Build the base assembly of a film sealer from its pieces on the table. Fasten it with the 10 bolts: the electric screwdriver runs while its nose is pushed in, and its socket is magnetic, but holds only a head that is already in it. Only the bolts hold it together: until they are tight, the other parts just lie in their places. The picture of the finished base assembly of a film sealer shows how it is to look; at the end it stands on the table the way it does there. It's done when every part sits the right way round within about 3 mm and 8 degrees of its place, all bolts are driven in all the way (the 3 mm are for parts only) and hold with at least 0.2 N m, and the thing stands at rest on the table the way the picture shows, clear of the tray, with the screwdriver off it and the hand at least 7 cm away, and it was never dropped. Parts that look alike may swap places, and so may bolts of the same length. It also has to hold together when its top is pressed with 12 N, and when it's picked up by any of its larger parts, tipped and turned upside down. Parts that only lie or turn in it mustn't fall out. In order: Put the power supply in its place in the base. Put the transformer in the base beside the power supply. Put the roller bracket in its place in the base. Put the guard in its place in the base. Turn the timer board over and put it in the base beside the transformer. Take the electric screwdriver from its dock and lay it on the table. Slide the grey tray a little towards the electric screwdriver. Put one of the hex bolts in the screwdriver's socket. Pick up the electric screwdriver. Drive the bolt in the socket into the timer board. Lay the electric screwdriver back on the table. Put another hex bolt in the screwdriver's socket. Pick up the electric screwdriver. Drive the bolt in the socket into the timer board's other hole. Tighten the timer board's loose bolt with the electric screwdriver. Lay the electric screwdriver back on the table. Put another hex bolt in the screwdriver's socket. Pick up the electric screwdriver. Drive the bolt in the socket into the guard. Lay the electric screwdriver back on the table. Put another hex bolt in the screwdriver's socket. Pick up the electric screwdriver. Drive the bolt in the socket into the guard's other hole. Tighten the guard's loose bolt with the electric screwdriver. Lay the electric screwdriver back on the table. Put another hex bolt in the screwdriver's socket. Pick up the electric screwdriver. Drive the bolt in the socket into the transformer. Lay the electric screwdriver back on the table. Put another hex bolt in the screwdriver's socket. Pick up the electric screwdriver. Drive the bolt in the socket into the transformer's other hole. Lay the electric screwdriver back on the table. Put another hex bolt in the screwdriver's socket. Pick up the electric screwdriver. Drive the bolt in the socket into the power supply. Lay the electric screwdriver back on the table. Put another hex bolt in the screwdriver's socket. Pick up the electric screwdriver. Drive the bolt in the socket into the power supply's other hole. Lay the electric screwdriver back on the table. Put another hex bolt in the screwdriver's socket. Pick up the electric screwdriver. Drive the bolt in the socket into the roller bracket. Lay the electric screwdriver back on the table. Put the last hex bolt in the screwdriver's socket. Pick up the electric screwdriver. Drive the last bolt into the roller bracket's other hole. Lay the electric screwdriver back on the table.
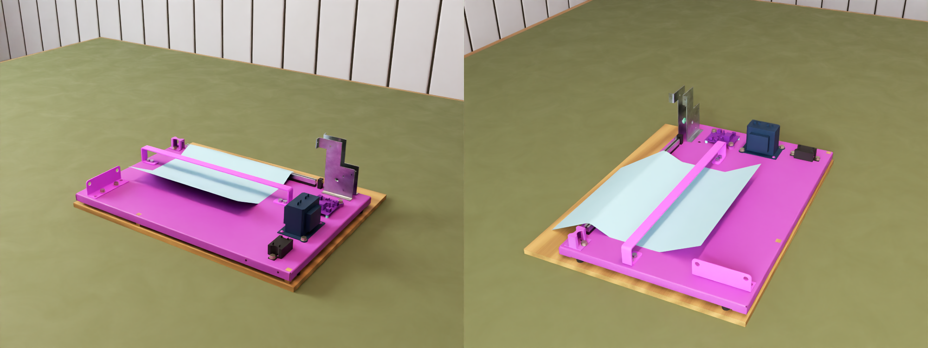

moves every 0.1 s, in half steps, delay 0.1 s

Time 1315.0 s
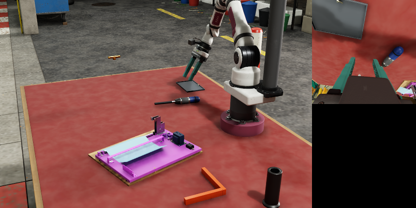C523 R536653703461591485545504411037

R541502600522486453500
R538502594521488457497
R532502580518488463500
R526502561514490472500
